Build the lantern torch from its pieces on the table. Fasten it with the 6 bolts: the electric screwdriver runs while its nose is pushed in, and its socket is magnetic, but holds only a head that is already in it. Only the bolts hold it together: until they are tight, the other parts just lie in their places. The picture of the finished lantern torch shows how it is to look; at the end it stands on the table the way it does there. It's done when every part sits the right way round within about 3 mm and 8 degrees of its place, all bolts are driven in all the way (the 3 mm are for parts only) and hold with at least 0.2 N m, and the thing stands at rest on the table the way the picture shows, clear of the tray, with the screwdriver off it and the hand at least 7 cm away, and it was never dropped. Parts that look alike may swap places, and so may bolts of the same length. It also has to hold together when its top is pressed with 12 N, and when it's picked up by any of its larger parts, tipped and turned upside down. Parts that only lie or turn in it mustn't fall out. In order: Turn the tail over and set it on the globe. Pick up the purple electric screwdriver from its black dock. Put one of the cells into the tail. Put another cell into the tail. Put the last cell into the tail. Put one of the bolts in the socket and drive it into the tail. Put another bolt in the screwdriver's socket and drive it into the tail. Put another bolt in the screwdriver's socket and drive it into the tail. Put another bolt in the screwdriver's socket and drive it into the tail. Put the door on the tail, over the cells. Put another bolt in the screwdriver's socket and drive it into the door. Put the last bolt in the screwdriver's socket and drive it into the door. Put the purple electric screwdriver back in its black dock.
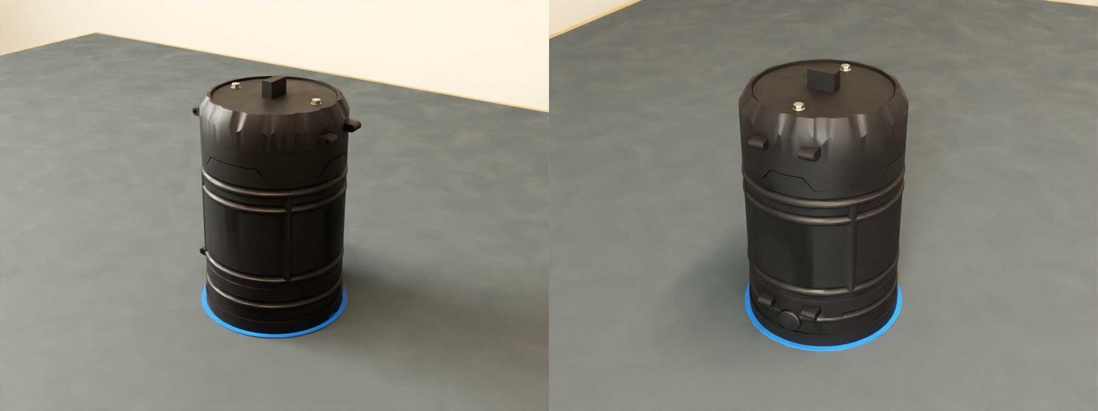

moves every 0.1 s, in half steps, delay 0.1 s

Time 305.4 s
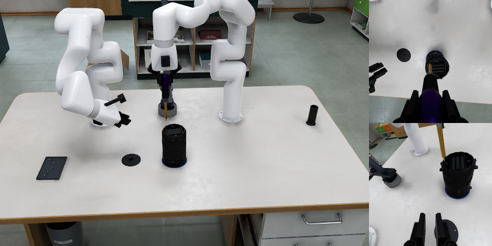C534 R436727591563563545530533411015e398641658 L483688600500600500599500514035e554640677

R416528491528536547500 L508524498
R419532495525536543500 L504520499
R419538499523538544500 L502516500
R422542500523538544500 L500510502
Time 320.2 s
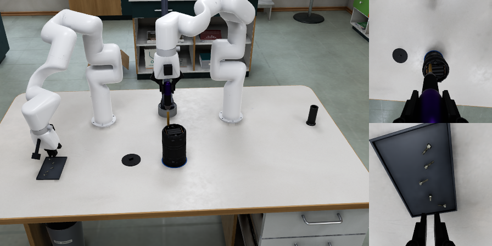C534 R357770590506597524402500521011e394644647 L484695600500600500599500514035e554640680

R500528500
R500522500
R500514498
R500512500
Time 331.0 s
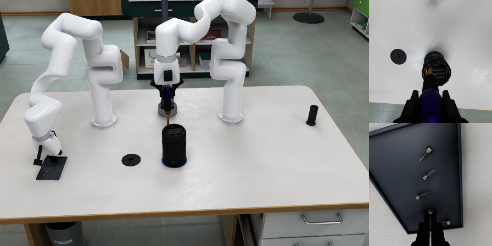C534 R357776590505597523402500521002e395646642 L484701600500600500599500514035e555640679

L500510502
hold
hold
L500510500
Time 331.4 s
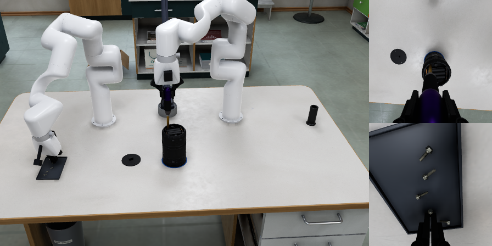C534 R357776590505597523402500521002e395646642 L484702600500600500599500515035e555640679

hold
L500512500
hold
hold
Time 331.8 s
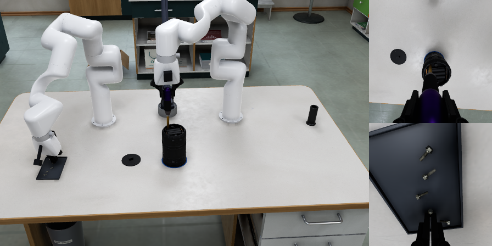C534 R357776590505597523402500521002e395646642 L483702600500600500599500514035e555640679

hold
hold
L502510501
hold
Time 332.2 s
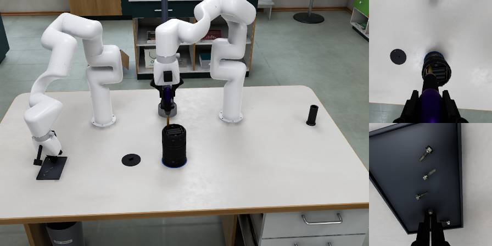C534 R357776590505597523402500521002e395646642 L483702600500600500599500514035e555640679

hold
L500512500
hold
hold
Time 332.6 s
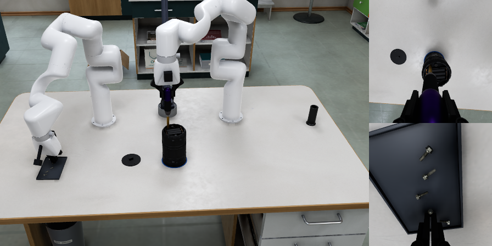C534 R357776590505597523402500521002e395646642 L484702600500600500599500515035e555640679

hold
hold
hold
hold
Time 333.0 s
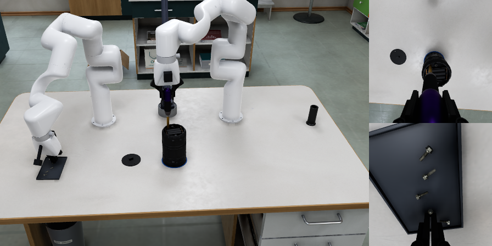C534 R357776590505597523402500521002e395646642 L483702600500600500599500514035e555640679

hold
L500512502
hold
hold
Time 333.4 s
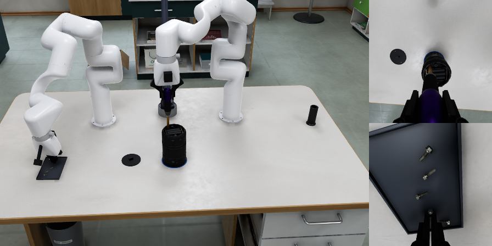C534 R357776590505597523402500521002e395646642 L483702600500600500599500516035e555640679

hold
hold
hold
hold
L502510500
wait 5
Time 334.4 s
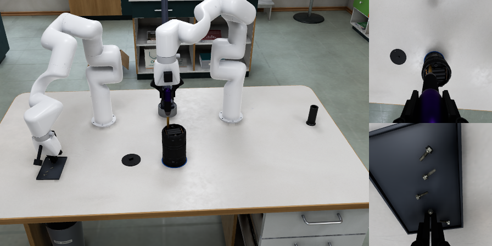C534 R357776590505597523402500521002e395646642 L484702600500600500599500514035e555640679

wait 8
R500500500 L500508502
R500488500 L500496502
R500470500 L500480502
R500446498500498500500 L500462502
R506432499501494496500 L494438501
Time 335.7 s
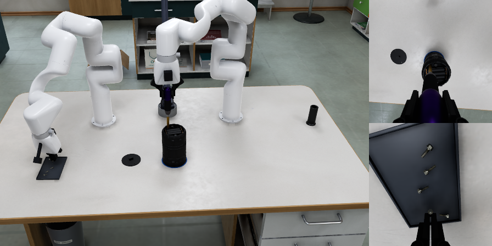C534 R357771590505597524402500521002e394644647 L484699600500600500599500515035e555640680

R522422497503480487500 L477428506
R542424496505466476500 L462442513
R562434493505454468500 L452452516
R573450495505448462500 L456468513
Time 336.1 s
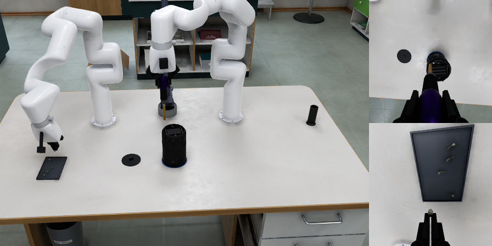C534 R365755589514595527401515499002e393641657 L477687602501600500599499514035e553641674

R579464494503448460500 L464482511
R583470493498448459500 L469484509
R587474494496448456500 L475486508
R587476496493448454500 L483490506
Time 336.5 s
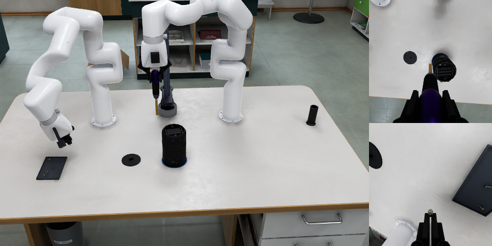C534 R382748588529589535417541462002e395642655 L470684604501600500599499514035e551642669

R583482497491452455500 L488492503
R588484498489452453500 L488492503
R584486498487456454500 L491494504
R586484498484456452500 L495494503
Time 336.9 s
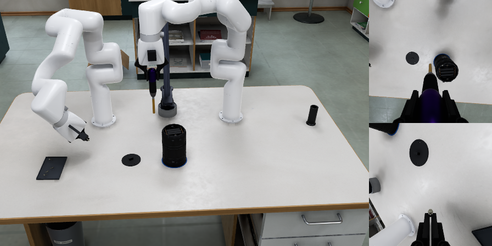C534 R402744588545579541457560432002e396642652 L468683605501600500599499514035e550642668

R587486502483456453500 L496492501
R587488502480458451500 L496494501
R584488500478462450500
R587486504477464448500
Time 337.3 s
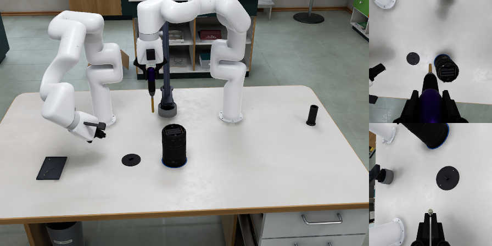C534 R418742588556569546496557418002e398643649 L467682605501600500599499514035e550642667

R586486506476466450500
R584488509473468449500
R582488515471470449500
R583488519469472450500
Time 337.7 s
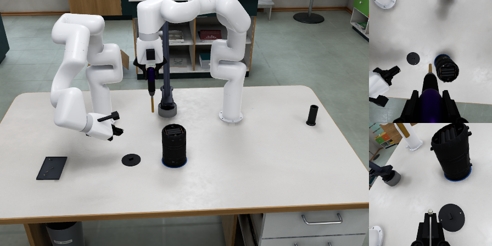C534 R436739590567555549534535413002e399644646 L467682605500600500599500514035e550642667

R581486522470476452500
R578488527473480455500
R566490527480488468500
R557490532487492480500
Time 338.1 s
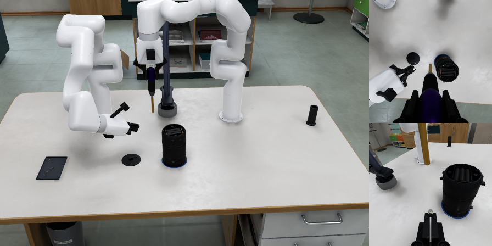C534 R452737595575543551554505416002e401644647 L467682605500600500599500514035e550642667

R543492527494498491500
R534496521
R527496518
R520496514500500500500
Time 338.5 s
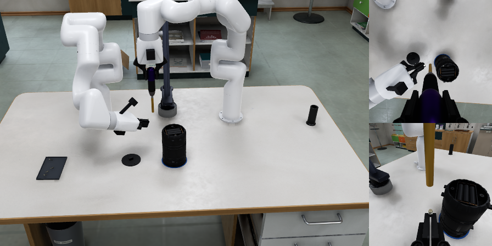C534 R460735600576541550555500417002e402643651 L467682605500600500599500514035e550642667

R515496511
R513498509
R510498506
R507500504
